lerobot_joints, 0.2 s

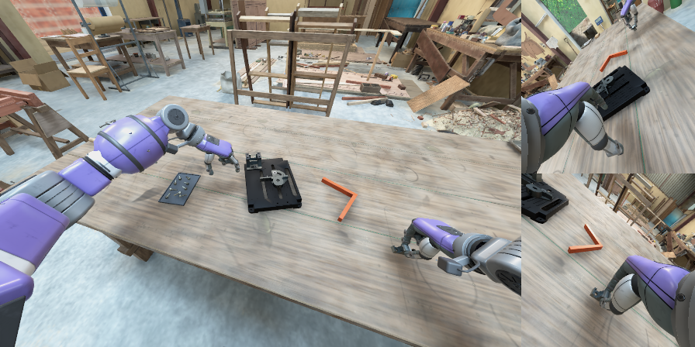R joints 48 72 -36 124 42 -58 43, 459 -277 63, 0 -1 -100, 99 14 0, 1, tips 16 34 124, 16 56 126, 7 45 63, -10 43 56. L joints 73 53 -38 82 92 -72 -53, 550 275 91, 3 -2 -100, -42 91 -3, 51, tips 15 -2 125, 15 -91 125, 7 -44 75, -10 -40 66. Torso joints 387. Base. Head 18 45. Camera 177 24 509, 67 21 -71, 30 -95 0
{"right_j1.pos": 48.0, "right_j2.pos": 71.6, "right_j3.pos": -36.2, "right_j4.pos": 124.3, "right_j5.pos": 41.6, "right_j6.pos": -57.7, "right_j7.pos": 43.3, "right_grip.pos": 1, "right_thumb_x.pos": 15.8, "right_thumb_y.pos": 34.5, "right_thumb_z.pos": 123.8, "right_index_x.pos": 16.0, "right_index_y.pos": 55.9, "right_index_z.pos": 125.6, "right_middle_x.pos": 6.8, "right_middle_y.pos": 44.7, "right_middle_z.pos": 63.1, "right_ring_x.pos": -9.9, "right_ring_y.pos": 42.8, "right_ring_z.pos": 55.6, "left_j1.pos": 73.2, "left_j2.pos": 52.7, "left_j3.pos": -37.5, "left_j4.pos": 82.2, "left_j5.pos": 91.9, "left_j6.pos": -72.5, "left_j7.pos": -53.4, "left_grip.pos": 53, "left_thumb_x.pos": 15.0, "left_thumb_y.pos": -1.9, "left_thumb_z.pos": 124.6, "left_index_x.pos": 14.8, "left_index_y.pos": -91.5, "left_index_z.pos": 125.5, "left_middle_x.pos": 6.6, "left_middle_y.pos": -43.8, "left_middle_z.pos": 74.6, "left_ring_x.pos": -10.2, "left_ring_y.pos": -40.2, "left_ring_z.pos": 66.0, "t1.pos": 387.3, "forward.pos": 0.0, "left.pos": 0.0, "turn_left.pos": 0.0, "pan.pos": 17.7, "tilt.pos": 45.0}

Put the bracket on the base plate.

{"right_j1.pos": 53.9, "right_j2.pos": 62.3, "right_j3.pos": -38.3, "right_j4.pos": 125.8, "right_j5.pos": 39.3, "right_j6.pos": -67.5, "right_j7.pos": 41.9, "right_grip.pos": 0, "right_thumb_x.pos": 17.2, "right_thumb_y.pos": 45.4, "right_thumb_z.pos": 120.1, "right_index_x.pos": 17.9, "right_index_y.pos": 45.5, "right_index_z.pos": 122.4, "right_middle_x.pos": 6.8, "right_middle_y.pos": 44.8, "right_middle_z.pos": 63.0, "right_ring_x.pos": -9.9, "right_ring_y.pos": 42.6, "right_ring_z.pos": 55.8, "left_j1.pos": 73.2, "left_j2.pos": 52.7, "left_j3.pos": -37.5, "left_j4.pos": 82.2, "left_j5.pos": 91.9, "left_j6.pos": -72.5, "left_j7.pos": -53.4, "left_grip.pos": 53, "left_thumb_x.pos": 15.1, "left_thumb_y.pos": -2.0, "left_thumb_z.pos": 124.5, "left_index_x.pos": 14.8, "left_index_y.pos": -91.0, "left_index_z.pos": 125.4, "left_middle_x.pos": 6.6, "left_middle_y.pos": -43.8, "left_middle_z.pos": 74.7, "left_ring_x.pos": -10.1, "left_ring_y.pos": -40.0, "left_ring_z.pos": 66.1, "t1.pos": 387.3, "forward.pos": 0.0, "left.pos": -0.2, "turn_left.pos": 0.0, "pan.pos": 17.6, "tilt.pos": 45.0}
